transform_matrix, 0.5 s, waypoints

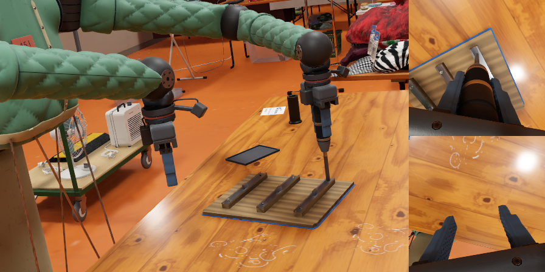R 600 -213 201, 0 0 -100, 50 -87 0, 60. L 835 184 162, 0 1 -100, 64 -77 -1, 35. Camera 1190 -1274 635, -41 87 -29, 91 38 -15
right matrix: 0.866 0.500 0.002 0.600 0.500 -0.866 -0.004 -0.213 0.000 0.004 -1.000 0.201; gripper: 0.060
left matrix: 0.771 0.637 -0.001 0.835 0.637 -0.771 0.007 0.184 0.004 -0.006 -1.000 0.162; gripper: 0.035

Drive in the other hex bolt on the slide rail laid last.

right matrix: 0.862 0.506 0.003 0.600 0.506 -0.862 -0.005 -0.213 0.000 0.006 -1.000 0.201
left matrix: 0.771 0.637 -0.006 0.786 0.637 -0.771 0.008 0.196 0.000 -0.010 -1.000 0.194; gripper: 0.025
